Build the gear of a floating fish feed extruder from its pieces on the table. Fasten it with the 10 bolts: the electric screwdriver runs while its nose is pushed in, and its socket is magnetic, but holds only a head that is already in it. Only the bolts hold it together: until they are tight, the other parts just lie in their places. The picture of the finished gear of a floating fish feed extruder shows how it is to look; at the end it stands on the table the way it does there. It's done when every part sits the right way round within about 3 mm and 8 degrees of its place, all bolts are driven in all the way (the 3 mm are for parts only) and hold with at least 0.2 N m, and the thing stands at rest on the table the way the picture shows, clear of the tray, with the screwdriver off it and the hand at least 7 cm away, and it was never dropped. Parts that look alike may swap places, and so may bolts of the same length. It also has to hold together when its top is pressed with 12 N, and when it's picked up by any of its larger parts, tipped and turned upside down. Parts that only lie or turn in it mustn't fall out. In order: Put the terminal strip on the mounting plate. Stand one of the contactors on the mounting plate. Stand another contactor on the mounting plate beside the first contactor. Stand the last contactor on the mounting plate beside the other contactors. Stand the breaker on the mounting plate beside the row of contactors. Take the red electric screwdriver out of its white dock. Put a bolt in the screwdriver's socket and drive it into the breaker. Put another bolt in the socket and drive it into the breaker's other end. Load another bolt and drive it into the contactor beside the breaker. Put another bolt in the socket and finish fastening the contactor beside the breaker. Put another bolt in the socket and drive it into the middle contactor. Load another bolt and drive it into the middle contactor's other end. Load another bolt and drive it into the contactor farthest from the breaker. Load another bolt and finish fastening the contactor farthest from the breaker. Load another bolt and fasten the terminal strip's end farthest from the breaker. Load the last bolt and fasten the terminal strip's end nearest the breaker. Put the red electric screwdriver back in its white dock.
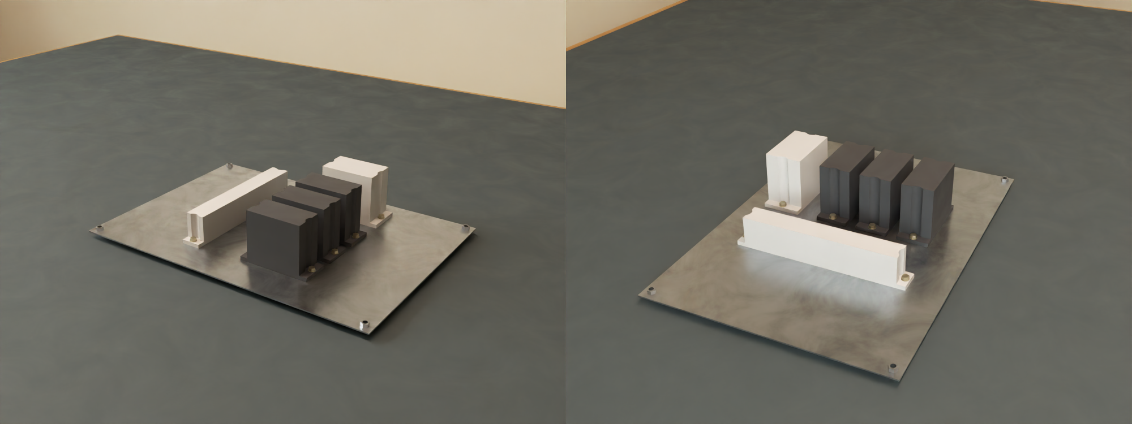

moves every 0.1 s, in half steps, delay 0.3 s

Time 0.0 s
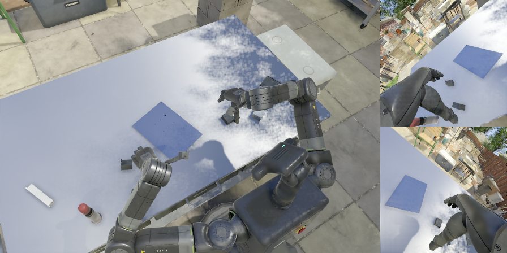C560 R551716399502600499449501586096t515488623i521606624m504606625r487607622l472604602e622704414 L476730343500600500549500413096t515512623i521394624m504394625r487393622l472396602e457736278

R503498499 L503498499
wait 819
R504496499 L504496499
R505486498e506484494 L505484498e503490499
R506468496502500501500e515460488 L506466496502500501500e506472496
R506448494e519440481 L506448496e509456493
R506440496e520432479 L506442496e511448493
R503438499e519430481 L503438499e510444495
R501444503e517434483 L501442503e510446497
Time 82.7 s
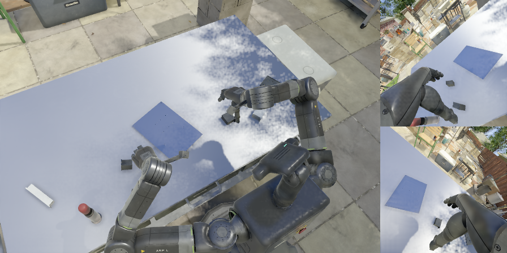C560 R551713399502600500449501586096t515488623i521606624m504606625r487607622l472604602e624701413 L476727343500600500549500413096t515512623i521394624m504394625r487393622l472396602e457733278

R501454504e513446488 L501452504e509454499
R501468504e509462493 L501468504
hold
R502498501 L502496501497500501500
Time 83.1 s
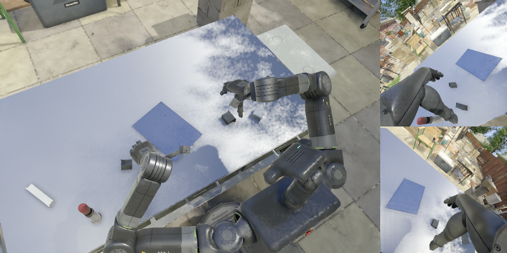C560 R551701398501600500449501586096t515488623i521606624m504606625r487607622l472604602e627687409 L477715342499600501549501413096t515512623i521394624m504394625r487393622l472396602e459723277

hold
R502496501 L502496501500500500500
hold
hold
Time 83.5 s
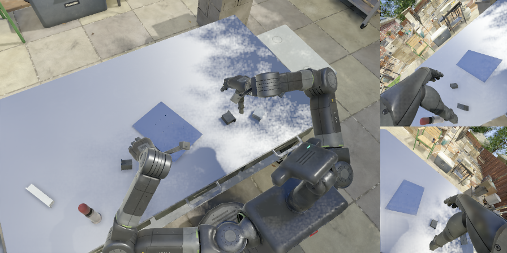C560 R551698399502600500449501586096t515488623i521606624m504606625r487607622l472604602e628682408 L476712343499600500549500413096t515512623i521394624m504394625r487393622l472396602e460718276

hold
R503498499498500499500 L504496499
hold
hold
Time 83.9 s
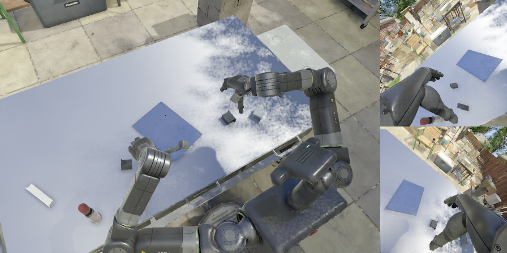C560 R551698399501600500449501586096t515488623i521606624m504606625r487607622l472604602e628682408 L476712343500600500549500413096t515512623i521394624m504394625r487393622l472396602e460718276

hold
hold
hold
hold
